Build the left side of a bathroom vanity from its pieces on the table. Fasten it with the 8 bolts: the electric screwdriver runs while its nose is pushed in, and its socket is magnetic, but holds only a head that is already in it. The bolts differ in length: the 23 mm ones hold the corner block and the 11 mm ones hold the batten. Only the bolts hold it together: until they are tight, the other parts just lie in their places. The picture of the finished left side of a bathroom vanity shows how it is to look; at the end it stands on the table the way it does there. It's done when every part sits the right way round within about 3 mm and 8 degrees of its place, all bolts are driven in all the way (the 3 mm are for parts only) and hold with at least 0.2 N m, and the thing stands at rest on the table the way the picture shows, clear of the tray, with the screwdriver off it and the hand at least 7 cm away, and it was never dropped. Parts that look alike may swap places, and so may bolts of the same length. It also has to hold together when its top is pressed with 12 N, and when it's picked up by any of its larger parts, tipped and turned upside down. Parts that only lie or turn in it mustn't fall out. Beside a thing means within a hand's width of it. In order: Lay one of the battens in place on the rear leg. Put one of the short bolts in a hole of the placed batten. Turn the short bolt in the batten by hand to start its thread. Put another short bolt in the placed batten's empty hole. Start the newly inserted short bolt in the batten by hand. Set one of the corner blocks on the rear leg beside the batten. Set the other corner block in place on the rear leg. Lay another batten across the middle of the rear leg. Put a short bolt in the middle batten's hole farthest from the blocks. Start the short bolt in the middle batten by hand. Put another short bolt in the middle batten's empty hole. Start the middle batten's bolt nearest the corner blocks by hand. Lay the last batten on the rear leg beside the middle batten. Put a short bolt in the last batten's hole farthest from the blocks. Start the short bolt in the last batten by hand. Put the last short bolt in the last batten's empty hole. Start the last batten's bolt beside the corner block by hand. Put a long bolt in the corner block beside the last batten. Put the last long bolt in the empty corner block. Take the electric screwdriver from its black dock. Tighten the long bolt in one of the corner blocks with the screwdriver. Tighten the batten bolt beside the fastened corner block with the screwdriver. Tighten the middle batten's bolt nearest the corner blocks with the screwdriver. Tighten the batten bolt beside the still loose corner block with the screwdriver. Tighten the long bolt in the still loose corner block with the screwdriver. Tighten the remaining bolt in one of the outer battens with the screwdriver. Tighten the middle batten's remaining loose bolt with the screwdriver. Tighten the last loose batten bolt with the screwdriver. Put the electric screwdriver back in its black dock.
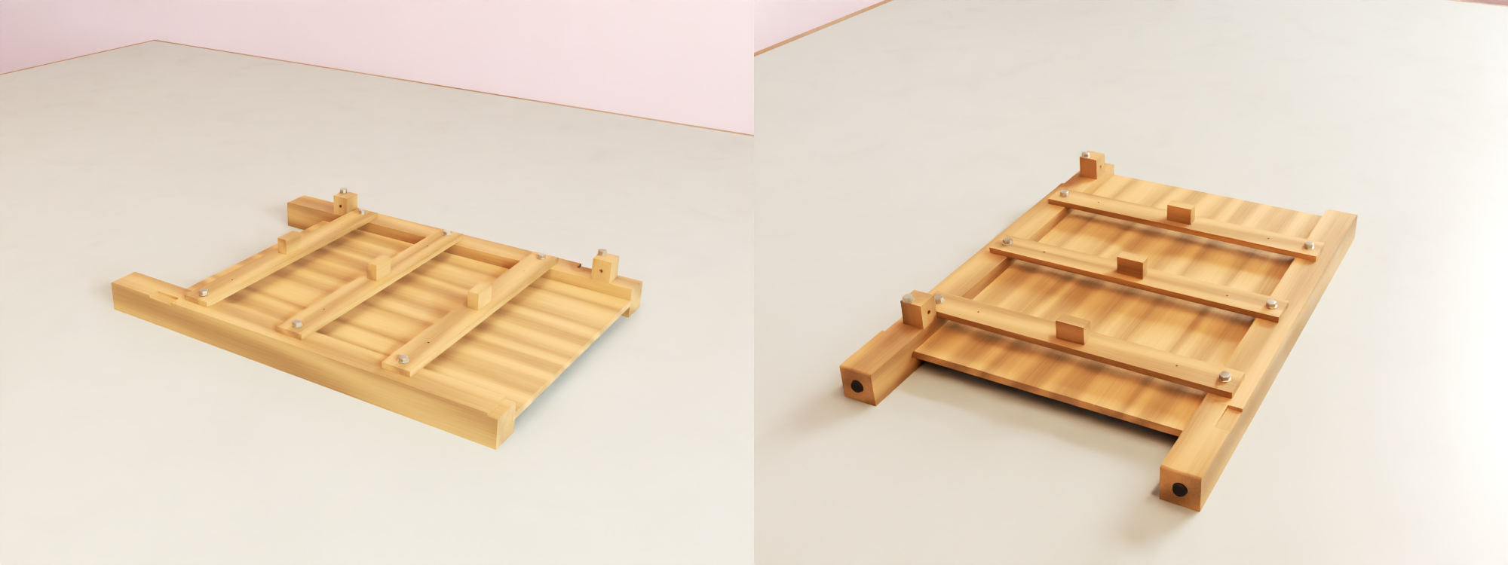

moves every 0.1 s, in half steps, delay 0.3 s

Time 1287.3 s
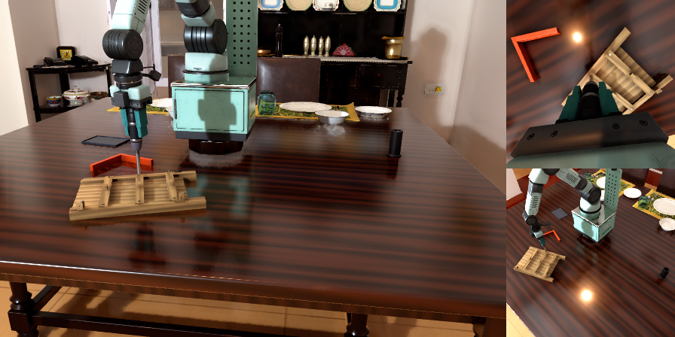C519 R422569524504599509590500457031e438442558

hold
hold
hold
hold
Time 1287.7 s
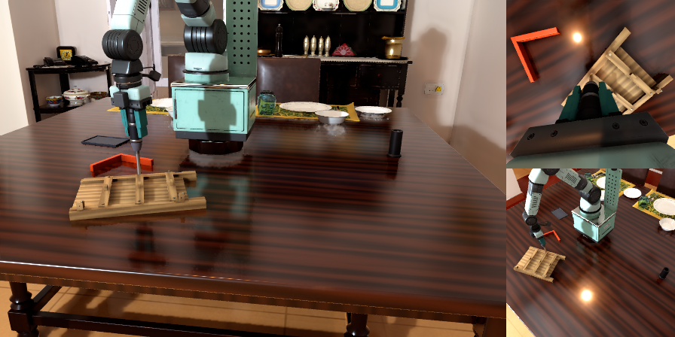C519 R422570524505599509590500457031e438442558

hold
hold
hold
R502508501
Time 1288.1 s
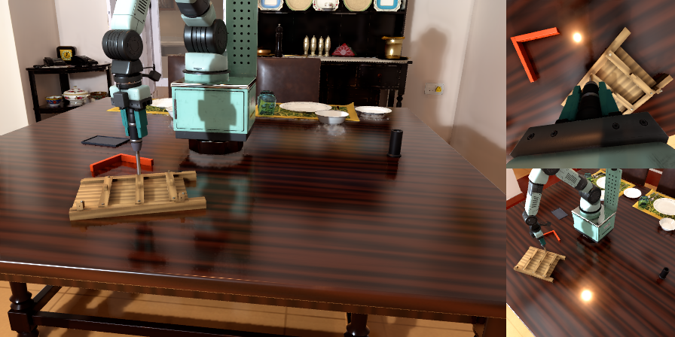C519 R422570524505599509590500457031e438442558

hold
hold
hold
hold
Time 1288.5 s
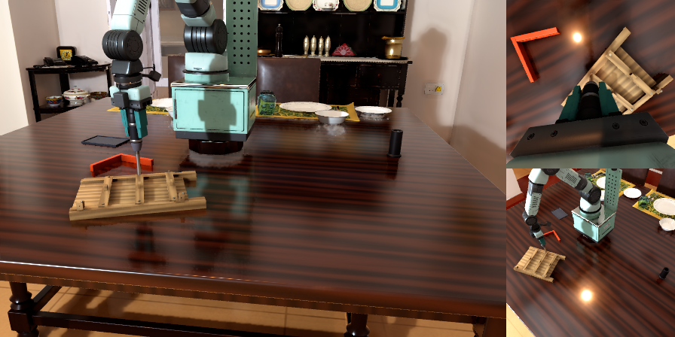C519 R422570524504599509590500457031e438442558

hold
hold
hold
hold
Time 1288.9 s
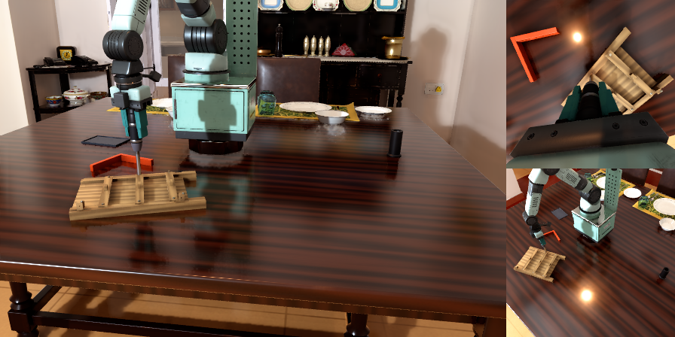C519 R422570524504599509590500457031e438442558

hold
R500508500
hold
R502506501
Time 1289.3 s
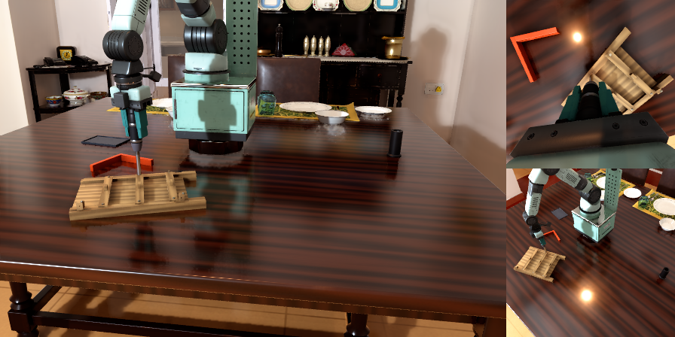C519 R422570524504599509590500457031e438442558

hold
hold
hold
hold
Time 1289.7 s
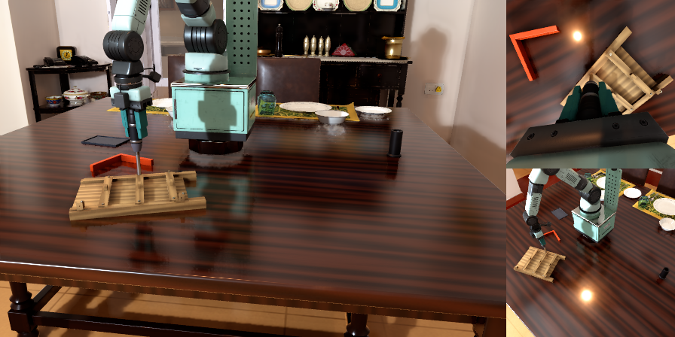C519 R422570524504600508590500457031e438442558

R502508501
hold
hold
hold
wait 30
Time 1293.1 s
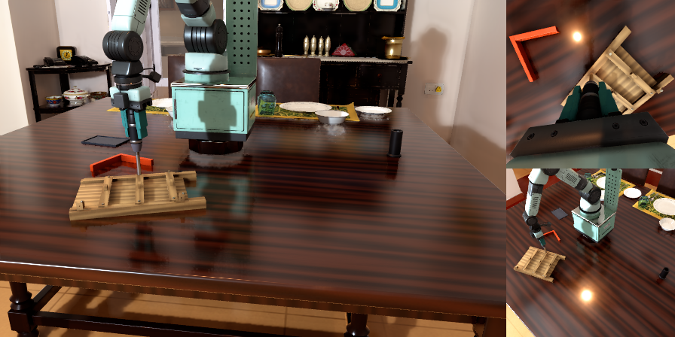C519 R421570524504600509590500457031e438442557

hold
hold
hold
hold
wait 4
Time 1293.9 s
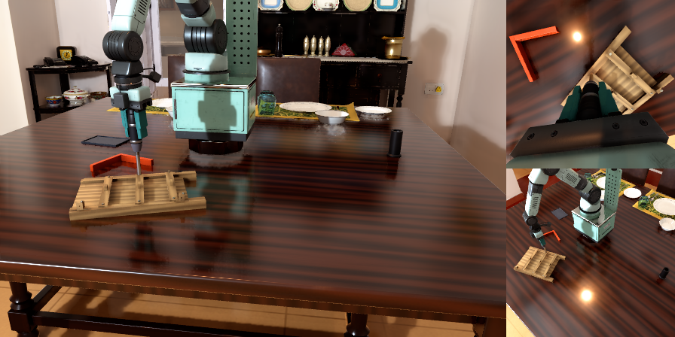C519 R421570524504600509590500457031e438442557

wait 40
R502502504
R503496502
R511498498506500509500
R522504493512500518500
R527506489515500524500
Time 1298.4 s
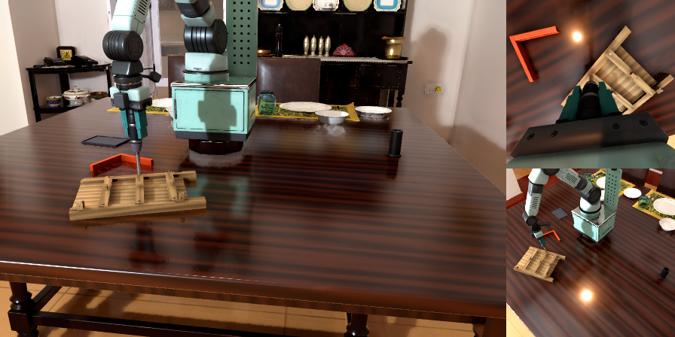C519 R422570524504600508590500457031e438442558

R529508488515500524500
R531510487514500526500
R529510488514500526500
R524508489511500519500
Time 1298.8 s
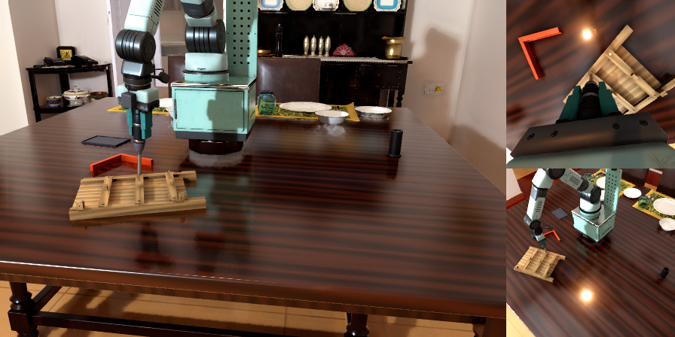C519 R426570522489598516589517457031e455445552

R516504494507500512500
R509496497
R506488499
R502476501501500496500
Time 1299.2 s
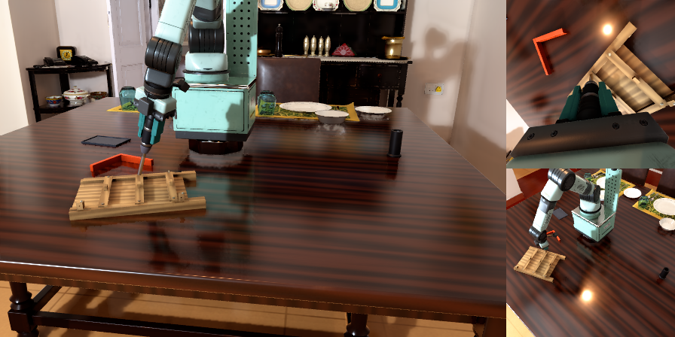C519 R431571520470592525584537460031e470451547

R501466503499498494500
R508464510496494485500
R518468517491490477500
R527478521489488473500
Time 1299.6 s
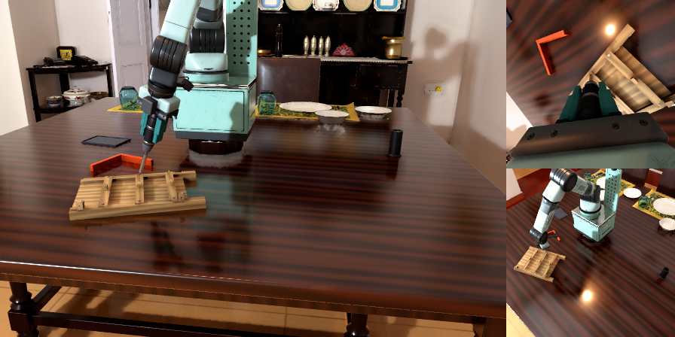C519 R432568520471592525584537460031e469447550

R533486519489488473500
R532494521487488472500
R525504519487488472500
R514514514490490479500
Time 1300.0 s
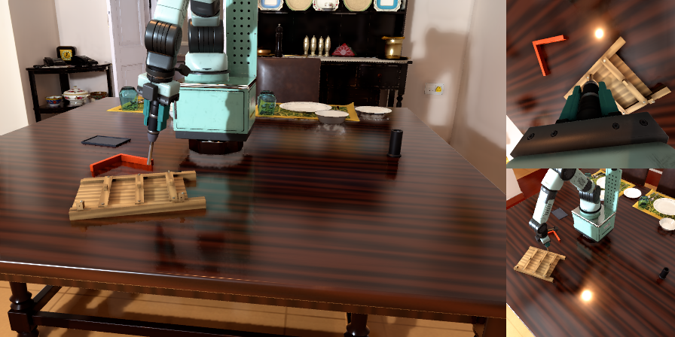C519 R436562523486597517592520465031e460438559

R504520508493494488500
R499514504
hold
R500500500
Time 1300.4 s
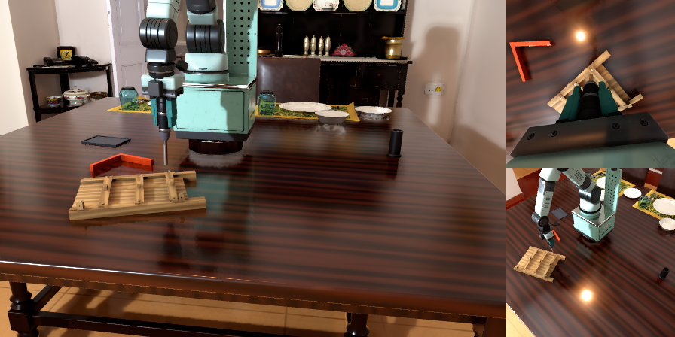C519 R441564527501600509596501472031e451436562

hold
hold
hold
hold
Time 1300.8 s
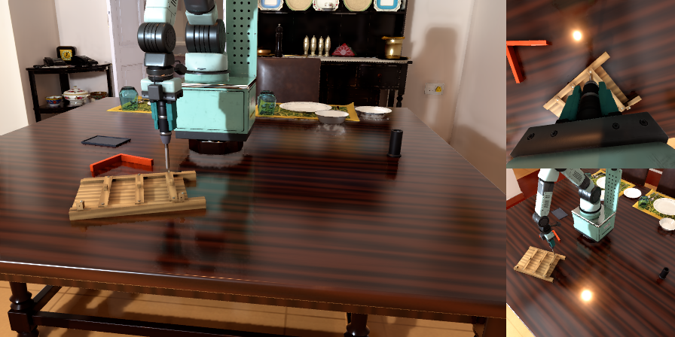C519 R441565527502600508596500472031e450436562

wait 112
R501500503
R501502506
R502504508
R502504508
R502504508
hold
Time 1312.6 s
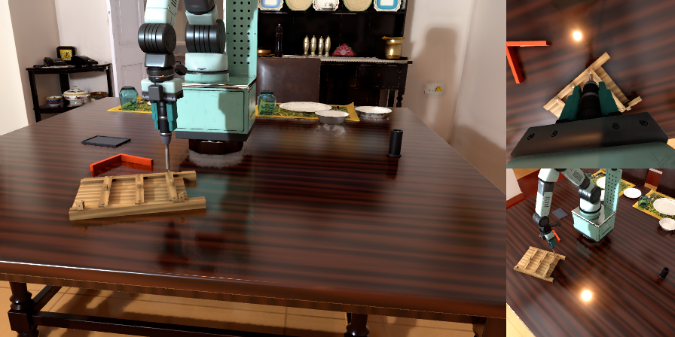C519 R441566528502600508596500472031e450436562

R500502500
hold
R500500500
R500500500
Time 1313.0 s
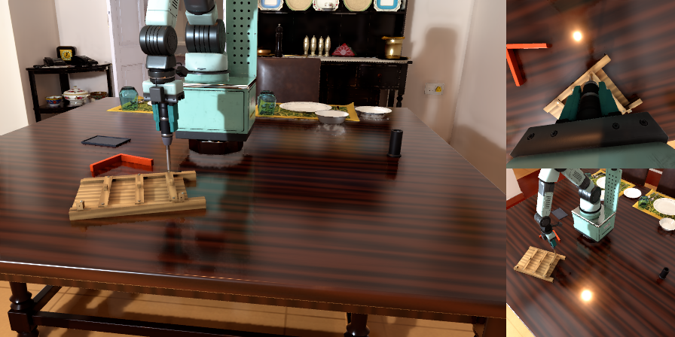C519 R441567529502600508596500472031e450437561

R500502500
hold
hold
R500500500
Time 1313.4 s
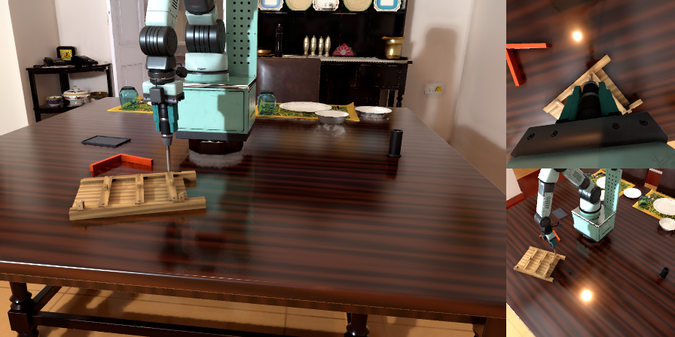C519 R441568529502600508596500472031e450437561

hold
hold
hold
hold
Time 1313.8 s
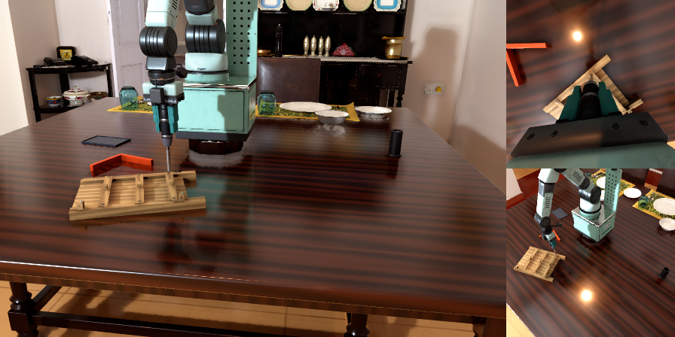C519 R441568529502600508596500472031e450437561

hold
hold
hold
hold
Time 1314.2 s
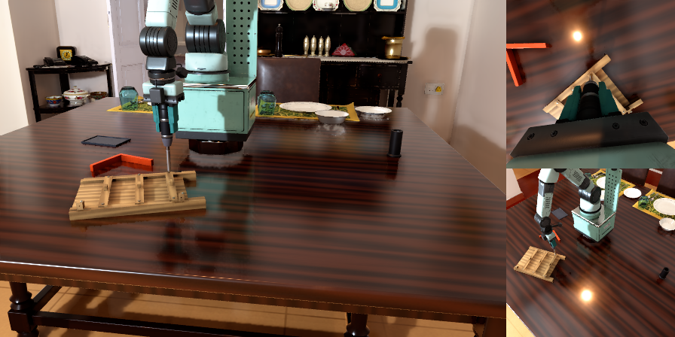C519 R441568529502600508596500472031e450437561

hold
hold
hold
hold
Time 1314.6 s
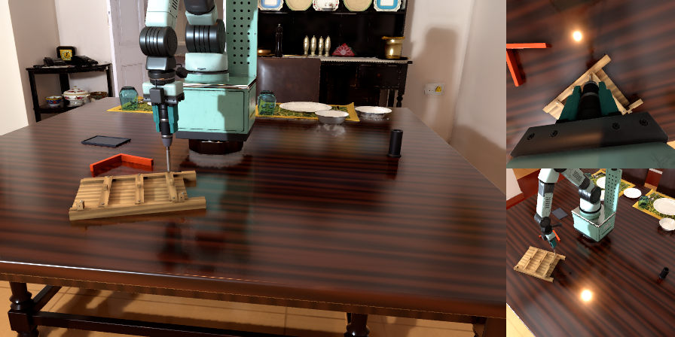C519 R441568529502600508596500472031e450437561

hold
hold
hold
hold
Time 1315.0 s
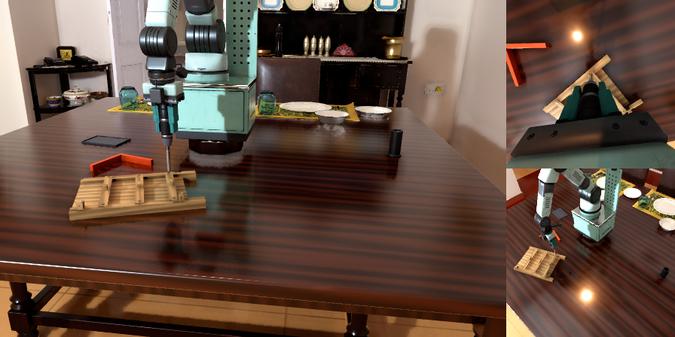C519 R441568529502600508596500472031e450437561

hold
hold
hold
hold
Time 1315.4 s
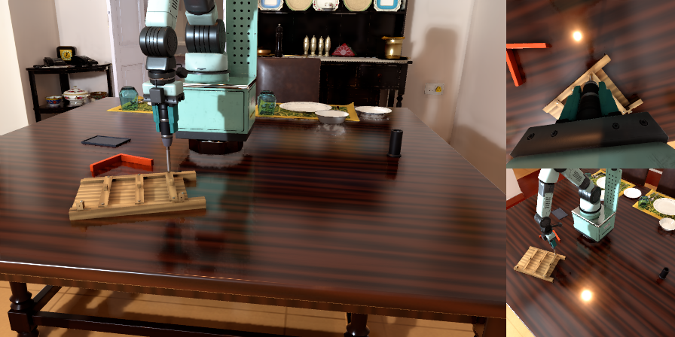C519 R441568529502600508596500472031e450437561

hold
hold
hold
hold
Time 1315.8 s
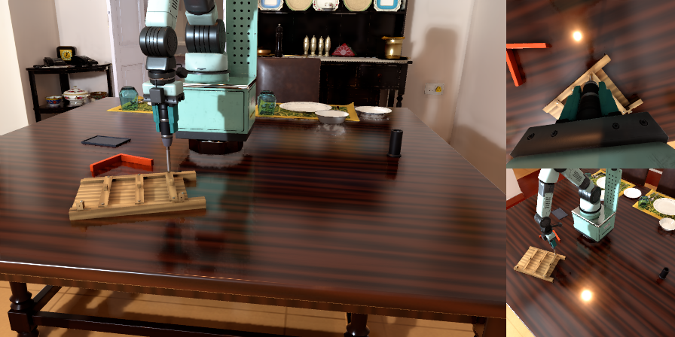C519 R441568529502600508596500472031e450437561

hold
hold
hold
hold
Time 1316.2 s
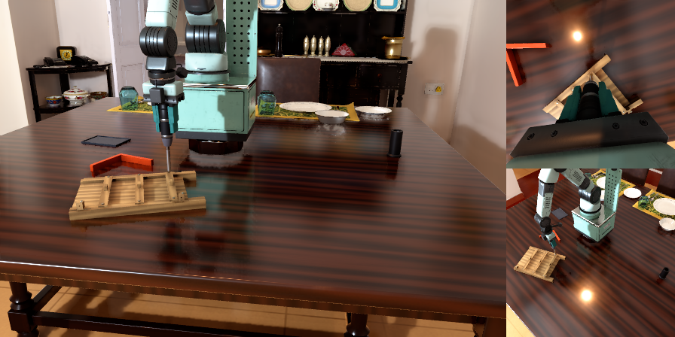C519 R441568529502600508596500472031e450437561

hold
hold
hold
hold
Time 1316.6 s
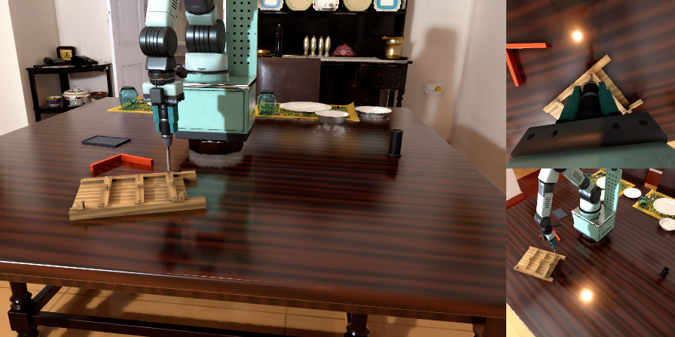C519 R441568529502600508596500472031e450437561

hold
hold
hold
hold
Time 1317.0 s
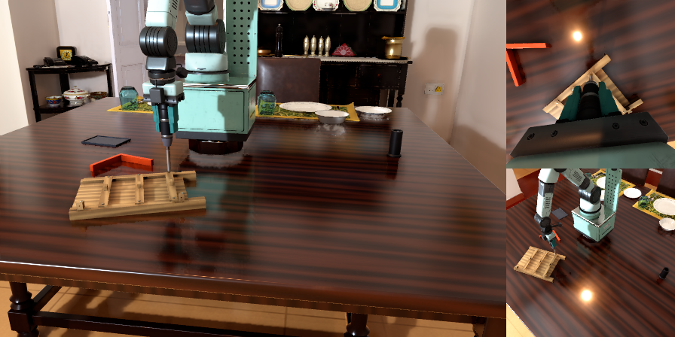C519 R441568529502600508596500472031e450437561

hold
hold
hold
hold
